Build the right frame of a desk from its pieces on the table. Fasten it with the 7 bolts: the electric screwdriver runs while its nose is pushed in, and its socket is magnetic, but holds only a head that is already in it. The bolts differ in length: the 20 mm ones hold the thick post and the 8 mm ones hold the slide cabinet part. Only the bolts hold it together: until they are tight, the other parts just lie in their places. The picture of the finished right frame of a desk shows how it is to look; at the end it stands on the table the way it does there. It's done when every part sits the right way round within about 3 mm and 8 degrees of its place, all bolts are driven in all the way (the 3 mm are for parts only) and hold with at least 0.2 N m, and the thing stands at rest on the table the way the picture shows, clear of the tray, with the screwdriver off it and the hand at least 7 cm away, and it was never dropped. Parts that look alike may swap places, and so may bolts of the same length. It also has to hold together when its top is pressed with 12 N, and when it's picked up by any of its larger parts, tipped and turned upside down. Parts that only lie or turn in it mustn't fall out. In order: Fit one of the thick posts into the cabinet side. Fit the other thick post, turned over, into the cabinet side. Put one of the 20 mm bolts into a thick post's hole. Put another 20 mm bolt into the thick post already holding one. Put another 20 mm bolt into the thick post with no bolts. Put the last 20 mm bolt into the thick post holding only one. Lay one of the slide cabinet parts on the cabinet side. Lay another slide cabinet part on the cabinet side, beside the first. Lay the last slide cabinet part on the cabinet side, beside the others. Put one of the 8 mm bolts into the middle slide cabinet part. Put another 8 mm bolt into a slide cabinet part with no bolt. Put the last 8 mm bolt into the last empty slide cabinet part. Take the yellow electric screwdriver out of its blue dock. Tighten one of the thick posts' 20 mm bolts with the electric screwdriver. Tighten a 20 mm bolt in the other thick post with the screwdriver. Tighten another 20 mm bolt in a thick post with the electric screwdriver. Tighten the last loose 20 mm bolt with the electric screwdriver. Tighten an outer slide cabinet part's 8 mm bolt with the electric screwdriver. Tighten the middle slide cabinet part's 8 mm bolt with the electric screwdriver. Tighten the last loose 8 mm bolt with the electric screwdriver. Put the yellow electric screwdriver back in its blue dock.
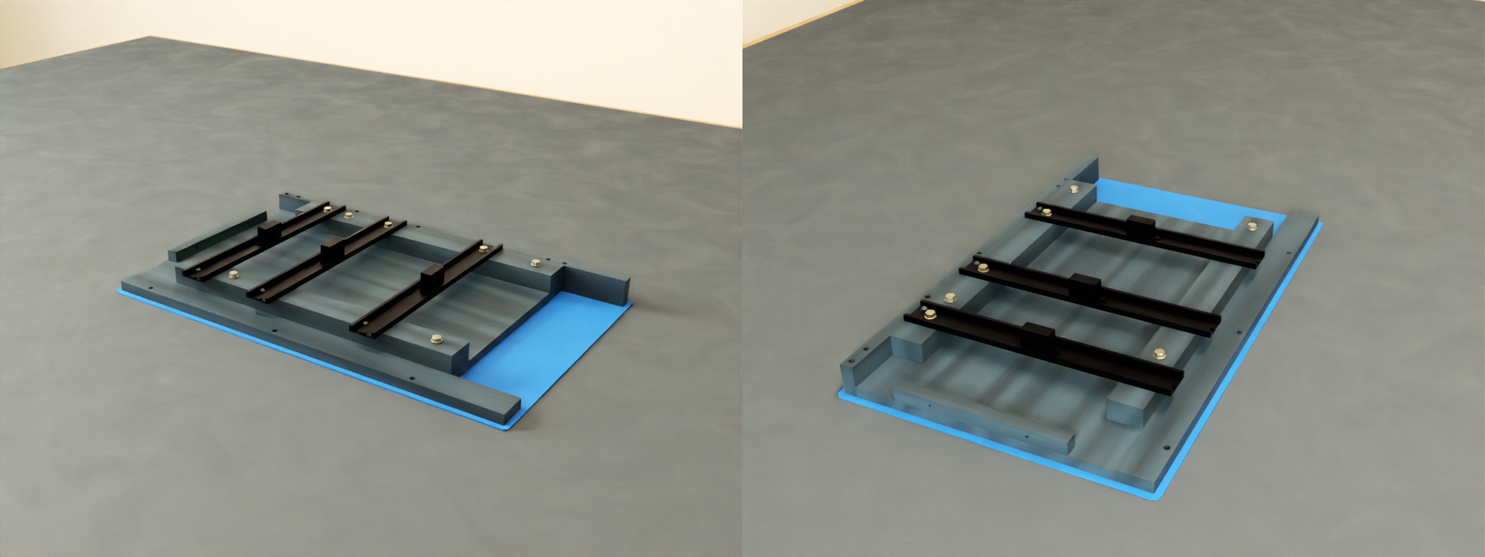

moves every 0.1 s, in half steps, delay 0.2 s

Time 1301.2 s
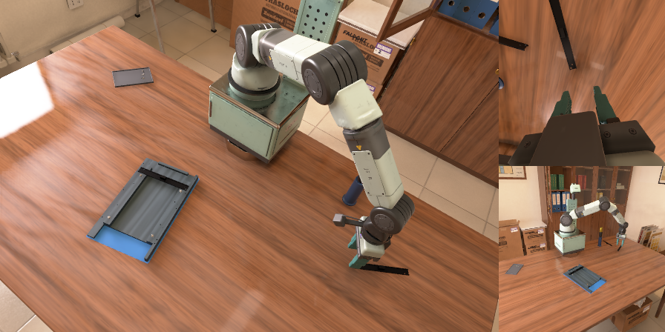C551 R602714350500600500489500401044e557604394

R583524509501496498500
R560528508500496500500
R533524505
R514516502
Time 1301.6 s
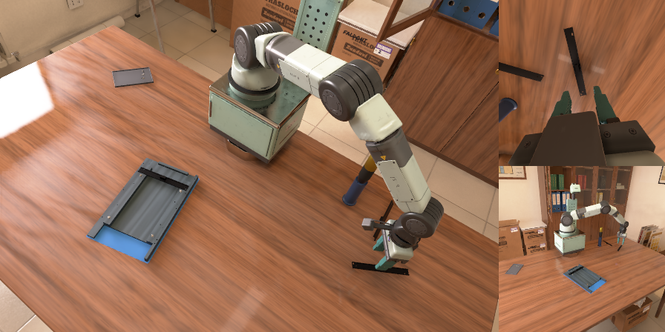C551 R619719351500600500492500400044e568614395

R504508500
hold
hold
hold
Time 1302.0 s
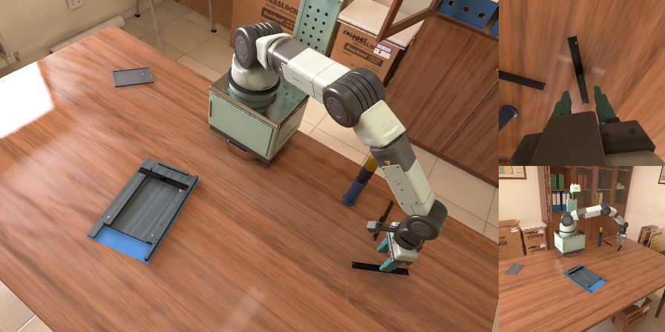C551 R621721352500600500492500400044e570617395

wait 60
R500502500500500500496
R500512500
R502524501500500500491
R504538500
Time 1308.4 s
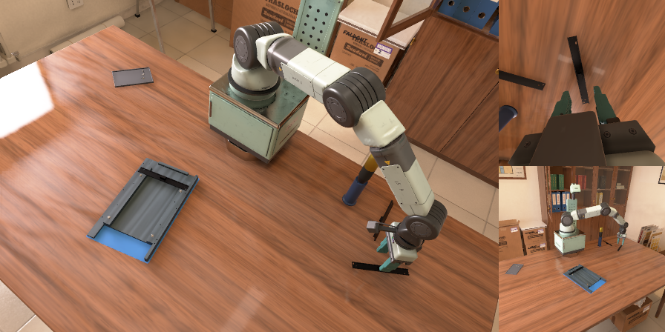C551 R621722351500600500492500400040e570617395

R504544500
R502542501
R502530501
R500522500
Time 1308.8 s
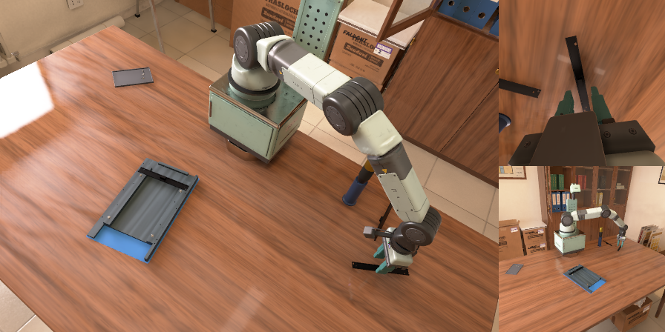C551 R622730352500600500492500400035e572624394

R500518500498500499503
R498512499
R500510500
R500508500
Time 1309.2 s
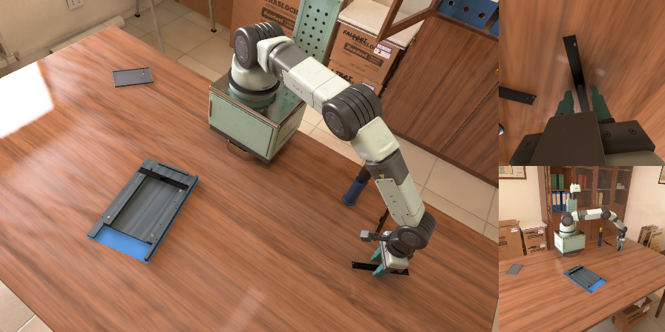C551 R622734352500600500492500400036e572626394

R500506500500500500496
R500504500
R500504500500500500465
hold
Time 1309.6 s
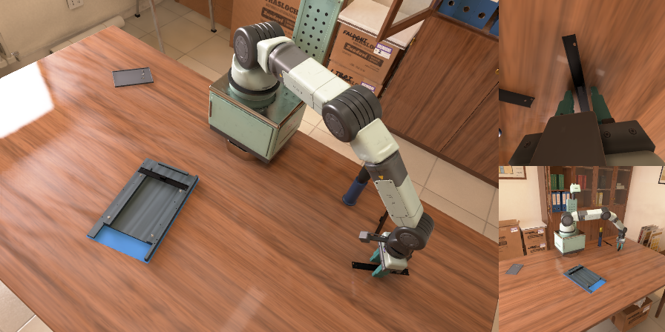C551 R622735352500600500492500400034e572627394

hold
hold
hold
hold
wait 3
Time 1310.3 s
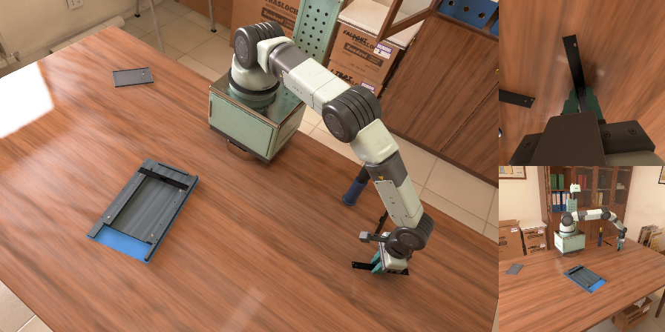C551 R622735352500600500492500400018e572628394

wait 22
R498498499
R498494499
R500482500
R500466500
R500454500
R500452500
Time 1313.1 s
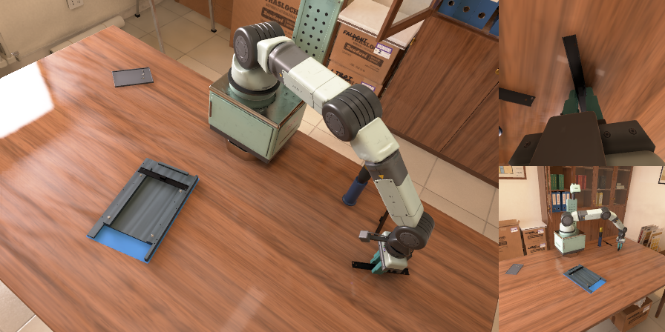C551 R622733352500600499492499400018e572624394

R503456499
R500470500502500501500
R500482500
R500492500
